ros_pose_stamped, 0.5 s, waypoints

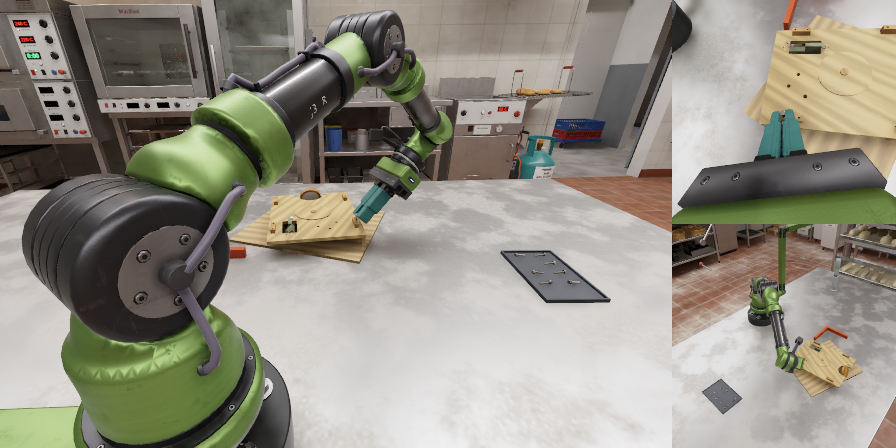R 409 -193 61, -24 66 -71, 94 35 1, 6. Camera -174 -122 314, 90 -2 -43, -3 -100 -1
pose: {position: {x: 0.4086, y: -0.1933, z: 0.0606}, orientation: {x: -0.525, y: -0.762, z: -0.219, w: 0.310}}
gripper: {position: 0.0061}

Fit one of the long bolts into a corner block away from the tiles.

pose: {position: {x: 0.4084, y: -0.1929, z: 0.0599}, orientation: {x: -0.525, y: -0.762, z: -0.219, w: 0.310}}
gripper: {position: 0.0055}
